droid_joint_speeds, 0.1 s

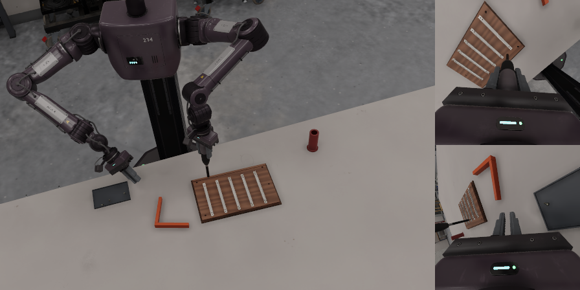R joints 66 56 -102 110 -20 -11 -39, 469 -69 835, 35 59 -73, -11 -75 -66, 10. L joints 121 43 -129 109 -67 15 112, 465 219 963, 1 0 -100, -64 -77 0, 31. Torso joints 741. Base. Camera 1642 324 2324, -66 -3 -75, 3 100 -7

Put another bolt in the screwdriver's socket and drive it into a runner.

[0.24, -0.24, 0.05, -0.17, -0.73, -0.06, 1.62, 0.91, -0.26, 0.30, 0.18, -0.08, -0.17, -0.20, -0.32, 1.00, 0.006, 0.000, 0.000, 0.00]
